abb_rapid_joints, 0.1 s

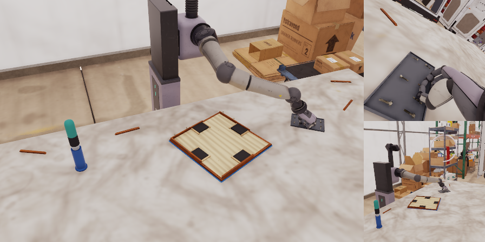R joints 112 103 56 72 -90 -42 24, 374 -625 1, 13 23 -96, 66 -74 -9, 0, tips 15 34 90, 16 45 91, 6 37 53, -9 36 47. Torso joints 662. Base. Camera -547 -1505 914, 27 74 -61, 94 -34 0
MoveAbsJ [112.0,102.7,55.8,72.2,-90.5,-41.9,24.5], vmax, fine, tool0;
g_MoveTo 0.0;
Set_thumb [15.1,33.9,90.1];
Set_index [16.1,44.6,91.2];
Set_middle [5.8,37.5,52.5];
Set_ring [-9.1,36.2,47.0];
Set_torso [661.6];
Set_base [0.0,0.0,0.0];

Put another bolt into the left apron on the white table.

MoveAbsJ [112.1,103.1,57.3,72.7,-91.3,-43.3,24.6], vmax, fine, tool0;
Set_thumb [15.9,39.4,87.4];
Set_index [16.9,40.4,88.5];
Set_middle [5.8,37.5,52.4];
Set_ring [-9.1,36.2,46.9];
